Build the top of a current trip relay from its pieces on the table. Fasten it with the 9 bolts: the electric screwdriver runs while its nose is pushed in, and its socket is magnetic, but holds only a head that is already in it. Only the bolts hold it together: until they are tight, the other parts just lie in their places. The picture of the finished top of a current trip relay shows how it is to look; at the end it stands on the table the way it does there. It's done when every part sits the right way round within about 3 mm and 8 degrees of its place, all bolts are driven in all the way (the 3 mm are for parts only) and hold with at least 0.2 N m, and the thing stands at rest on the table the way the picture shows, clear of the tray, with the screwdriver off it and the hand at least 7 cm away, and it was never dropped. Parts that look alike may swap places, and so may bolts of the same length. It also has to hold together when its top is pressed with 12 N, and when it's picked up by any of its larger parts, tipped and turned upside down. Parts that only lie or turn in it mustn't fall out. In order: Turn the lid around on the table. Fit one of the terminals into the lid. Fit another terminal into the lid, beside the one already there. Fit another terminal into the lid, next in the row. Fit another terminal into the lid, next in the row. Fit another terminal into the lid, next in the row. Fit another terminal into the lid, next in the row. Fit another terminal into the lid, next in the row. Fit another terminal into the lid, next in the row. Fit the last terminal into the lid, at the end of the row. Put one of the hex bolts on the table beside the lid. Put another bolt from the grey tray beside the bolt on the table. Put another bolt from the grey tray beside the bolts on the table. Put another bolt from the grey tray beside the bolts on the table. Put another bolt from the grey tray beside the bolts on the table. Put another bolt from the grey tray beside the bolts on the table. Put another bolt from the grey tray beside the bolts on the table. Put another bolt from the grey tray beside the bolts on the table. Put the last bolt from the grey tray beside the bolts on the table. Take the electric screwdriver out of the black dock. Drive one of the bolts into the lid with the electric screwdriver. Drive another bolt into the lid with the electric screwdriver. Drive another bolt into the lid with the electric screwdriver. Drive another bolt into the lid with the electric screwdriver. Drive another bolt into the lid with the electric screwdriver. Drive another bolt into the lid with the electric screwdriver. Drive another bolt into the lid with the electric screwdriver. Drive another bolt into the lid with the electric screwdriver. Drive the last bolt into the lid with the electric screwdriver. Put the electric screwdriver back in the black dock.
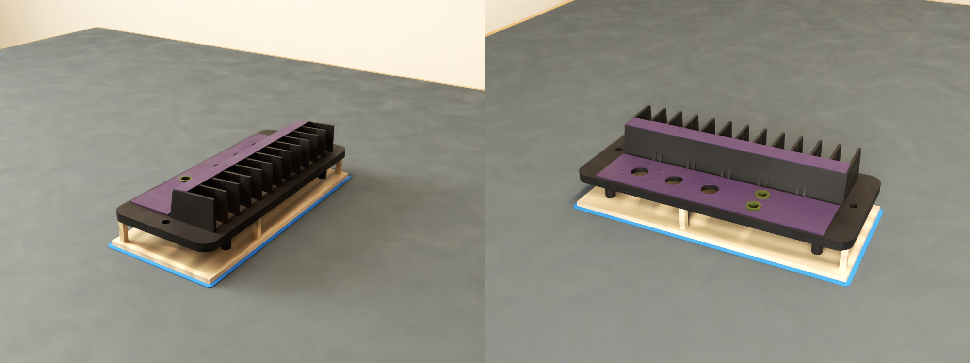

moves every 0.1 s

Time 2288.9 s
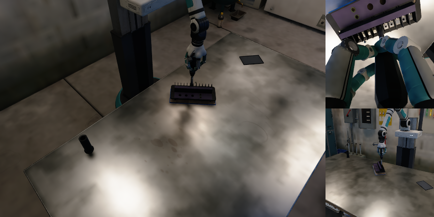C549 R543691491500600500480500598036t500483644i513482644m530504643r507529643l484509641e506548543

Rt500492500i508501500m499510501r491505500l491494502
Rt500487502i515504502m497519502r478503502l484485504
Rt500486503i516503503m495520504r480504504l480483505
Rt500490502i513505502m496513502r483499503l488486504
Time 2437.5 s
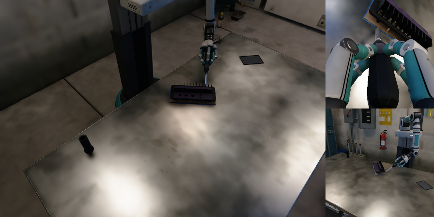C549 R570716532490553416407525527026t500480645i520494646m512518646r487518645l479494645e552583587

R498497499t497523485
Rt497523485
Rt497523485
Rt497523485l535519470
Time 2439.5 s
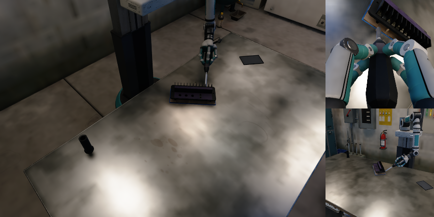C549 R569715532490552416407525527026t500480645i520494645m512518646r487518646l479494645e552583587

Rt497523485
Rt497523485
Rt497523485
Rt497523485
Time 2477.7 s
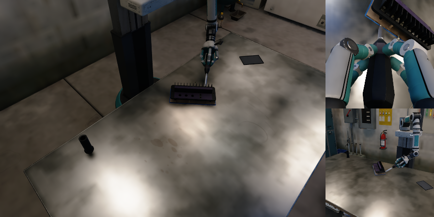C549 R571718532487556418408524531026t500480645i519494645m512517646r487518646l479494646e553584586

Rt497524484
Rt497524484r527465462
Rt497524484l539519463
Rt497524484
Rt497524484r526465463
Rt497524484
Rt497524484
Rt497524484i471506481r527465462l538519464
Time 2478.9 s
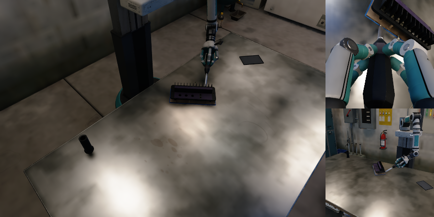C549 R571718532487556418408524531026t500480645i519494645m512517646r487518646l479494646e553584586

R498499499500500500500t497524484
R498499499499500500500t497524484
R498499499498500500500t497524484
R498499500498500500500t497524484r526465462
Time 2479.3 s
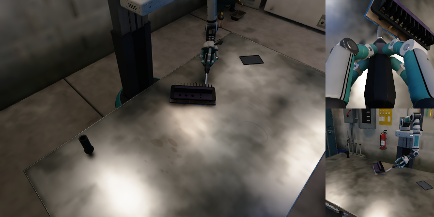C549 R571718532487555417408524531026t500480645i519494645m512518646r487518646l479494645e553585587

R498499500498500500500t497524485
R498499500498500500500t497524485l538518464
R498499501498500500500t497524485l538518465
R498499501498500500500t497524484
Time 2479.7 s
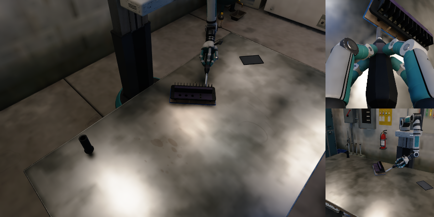C549 R571718532487552416408525530026t500480645i520494645m513518646r487518646l479494645e553587588

Rt497524485
Rt497524485
Rt497524485
Rt497524485
Rt497524485
Rt497524484i470507480
Rt497524484
R499498500499500500500t497524484
Rt497524484
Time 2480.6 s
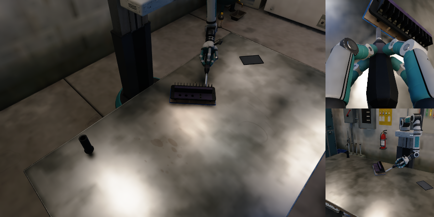C549 R571718532487550415408526529026t500480645i520494646m513518646r487518646l479494645e554587588

R499499500t497524484m469471466
Rt497524484
Rt497524484r526465463
Rt497524484
Rt497524484
Rt497524484
Rt497524484
Rt497524484
Rt497524484
Rt497524485
Rt497524485
Rt497524484
Rt497524484
Rt497524484
Rt497524484
Rt497524484
Rt497524484
Rt497524484
Rt497524484
Rt497524484
Rt497524484
Rt497524485
Rt497524485
Rt497524485
Rt497524484
Rt497524484
Rt497524485
Rt497524485
Rt497524485
Rt497524485
Rt497524485
Rt497524485
Rt497524485l537519466
Rt497524485
Rt497524485
Rt497524485r525465463
Rt497524485
Rt497524485
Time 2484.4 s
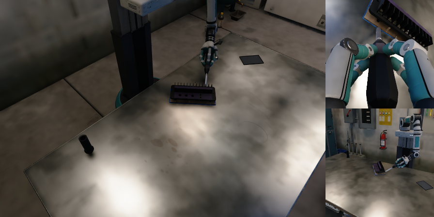C549 R571718532487550415408526529026t500480645i520494646m513518646r487518646l479494645e554588588

Rt497524485
Rt497524485
R499498500t497524485
R499497501t497524485
R499497503t497524485
R500497505t497524485
R500496506t497524485
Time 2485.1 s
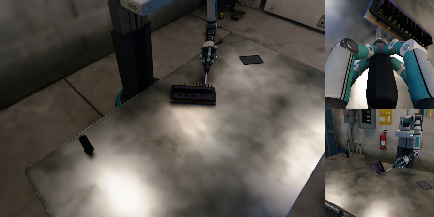C549 R571717533487550415408526529026t500480645i520494646m513518646r487518646l479494645e554587589

R500494507501500500500t497524485
R500493509502500500500t497524485
R500493510502499500500t497524485
R500495509t497524485
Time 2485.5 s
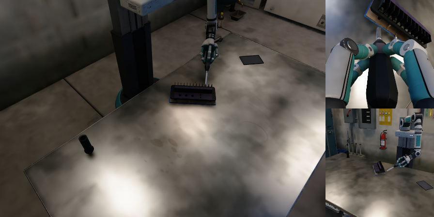C549 R572715536487552416408525529026t500480645i520494646m513518646r487518646l479494645e553584591

R499496508501500500500t497524485
R500497506t497524485
R500497503501500500500t497524485
R499498501t497524485
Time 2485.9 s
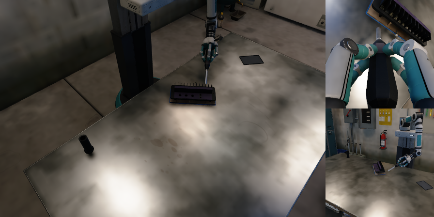C549 R572715539487553416408524530026t500480645i520494646m513518646r487518646l479494645e553583593

Rt497524485
Rt497524485
R499498500t497524485
Rt497524485
Rt497524485
Rt497524484
Rt497524484
Rt497524484
Rt497524484
Rt497524485
Rt497523485
Rt497523485
Rt497524485i470508480
Rt497524485
Rt497524485
Rt497523485
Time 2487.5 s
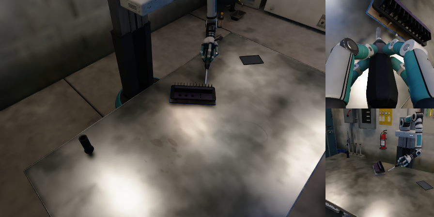C549 R572715539487553416408524530026t500480645i520494646m513518646r487518646l479494645e553583593

Rt497523485i470507480m469471465
Rt497523485
Rt497523485l537519467
Rt497524485
Rt497524485
Rt497523485
Rt497523485l537519466
Rt497523485
Rt497523485l537519467
Rt497523485
Rt497523485
Rt497523485
Rt497523485
Rt497523485
Rt497523485
Rt497523485
Rt497523485
Rt497523485
Rt497523485
Rt497523485
Rt497523485
Rt497523485
Rt497523485
Rt497523485
Rt497523485
R498497500t497523485
R498494500t497523485
R496491500t497523485
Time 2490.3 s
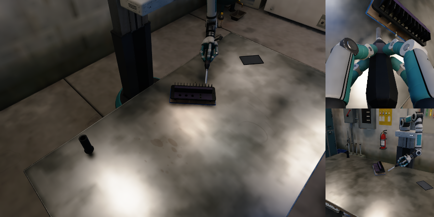C549 R572714539487553416408524530026t500480645i520494646m513518646r487518646l479494645e553582593

R491487499t497523485
R487482496501503497500t497523485
R484472487508513487500t497523485
R480465478514522478500t497523485
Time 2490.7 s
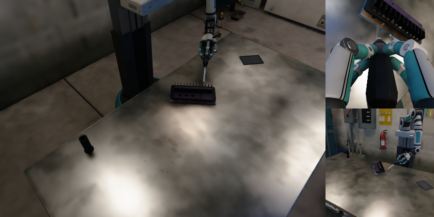C549 R567707537485558420412529538026t500480645i520494646m513518646r487518646l479494645e549572589

R474464474516525476500t497523485
R469468475514523478500t497523485
R467470476513521479500t497523485
R465472475513521480500t497523485l537519466
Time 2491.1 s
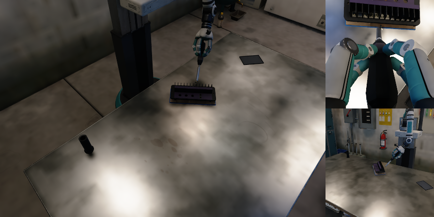C549 R556694526485579441443542571026t500480645i520494646m513518646r487518646l479494645e531549575

R463475475512520481500t497523485
R464480475511518483500t497523485
R471487479508513487500t497523485
R480492483505509492500t497523485
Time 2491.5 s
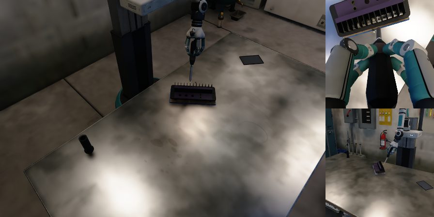C549 R542687516493591459474538589026t500480645i520494646m513518646r487518646l479494645e512537566

R489497490503505496500t497523485
R495499494t497523485i470507479
R498500498t497523485
Rt497523485
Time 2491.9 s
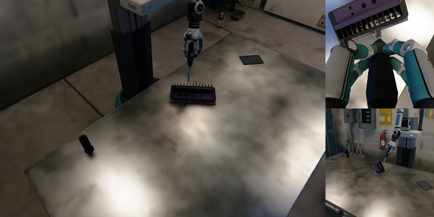C549 R539687513495592462479537591026t500480645i520494646m513518646r487518646l479494645e509536563

Rt497523485
Rt497523485
Rt497523485
Rt497523485
Rt497523485
Rt497523485m468471465
Rt497523485
Rt497523485
Rt497523485
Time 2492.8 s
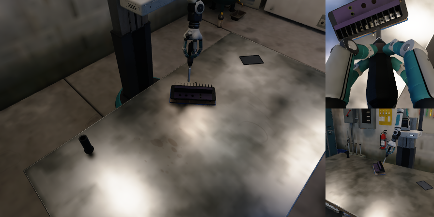C549 R539687513494592461479537591026t500480645i520494646m513518646r487518646l479494645e510536563

Rt497523485l537519467
Rt497523485
Rt497523485
Rt497523485
Rt497523485r526465463
Rt497523485
Rt497523485l537519466
Rt497523485
Rt497523485
Rt497523485
Rt497523485
Rt497523485
Rt497523485
Rt497523485
Rt497523485
Rt497523485
Rt497523485
Rt497523485
Rt497523485
Rt497523485
Rt497523485
Rt497523485
Rt497523485
Rt497523485
Rt497523485i469506479
Rt497523485
Rt497523485
Rt497523485
Rt497523485
Rt497523485
Rt497523485
Rt497523485
Rt497523485
Rt497523485
Rt497523485
Rt497523485
Rt497523485
Rt497523485
Rt497523485i469507479
Rt497523485
Rt497523485
Rt497523485l537519467
Rt497523485
Rt497523485
Rt497523485
Rt497523485
Rt497523485
Rt497523485
Rt497523485
Rt497523485
Rt497523485
Rt497523485
Rt497523485
Rt497523485
Rt497523485
Rt497523485
Rt497523485
Rt497523485
Rt497523485
Rt497523485
Rt497523485
Rt497523485
Rt497523485
Rt497523485
Rt497523485
Rt497523485
Rt497523485
Rt497523485
Rt497523485
Rt497523485
Rt497523485
Rt497523485m468471464
Rt497523485
Rt497523485
Rt497523485
Rt497523485
Rt497523485
Rt497523485
Rt497523485
Rt497523485
Rt497523485
Rt497523485
Rt497523485
Rt497523485
Rt497523485r525465464
Rt497523485
Rt497523485
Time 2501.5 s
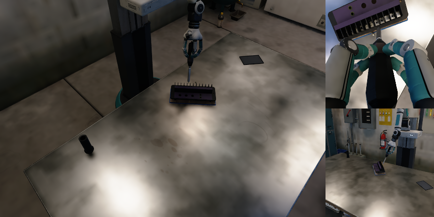C549 R539687513494592461479537591026t500480645i520494646m512518646r487518646l479494645e510536563

Rt497523485i469507478r525465463l536519467
Rt497523485
Rt497523485
Rt497523485
Rt497523485
Rt497523485
Rt497523485
Rt497523485m469470464
Rt497523485
Rt497523485
Rt497523485
Rt497523485
Rt497523485
Rt497523485
Rt497523485
Rt497523485
Rt497523485
Rt497523485
Rt497523485
Rt497523485
Rt497523485
Rt497523485
Rt497523485
Rt497523485
Rt497523485
Rt497523485
Rt497523485
Rt497523485
Rt497523485
Rt497523485
Rt497523485
Rt497523485
Rt497523485
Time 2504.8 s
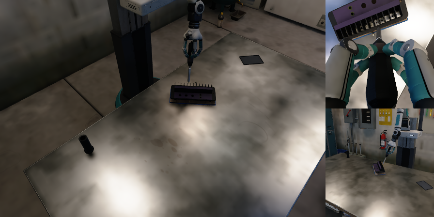C549 R539687513494592461479537591026t500480645i520494646m513518646r487518646l479494645e510536563

Rt497523485
Rt497523485
Rt497523485
Rt497523485
Rt497523485
R498499499t497523485
R498501497500500499500t497523485
R498504494t497523485
R497504492499500499500t497523485
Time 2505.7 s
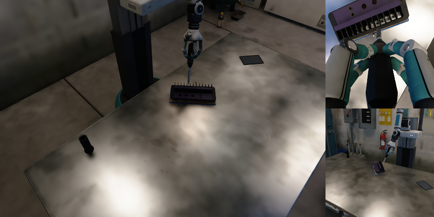C549 R539688512495592461479537591026t500480645i520494646m513518646r487518646l479494645e510537562

R497504491t497523485r526465463
R497503492t497523485
R497503494t497523485r526465464
R498502496t497523485l537519467
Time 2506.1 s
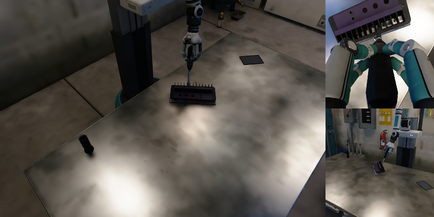C549 R539690508495592461480538590026t500480645i520494646m513518646r487518646l479494645e511539559

R499502499t497523485
R499501500t497523485
R499501501t497523485
R500502502t497523485
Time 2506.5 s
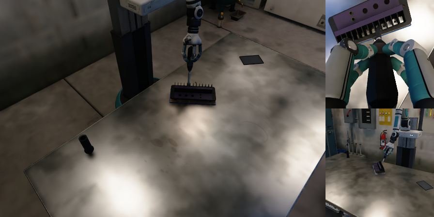C549 R539691508496592461479538590026t500480645i520494646m513518646r487518646l479494645e511540559

R500502503t497523485r525465464
R500501503t497523486
R498499500502501500500t497523486m468470464
R496497493506501499500t497523486
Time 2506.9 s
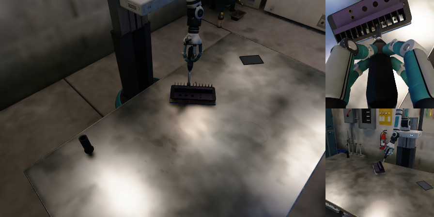C549 R539692509495592461480537591026t500481645i520494645m513518646r487518646l479494645e512540559

R496494487509500499500t497523486
R497494485509500499500t497523486l536519468
R497495485509500499500t497523486
R497495485510500499500t497523486
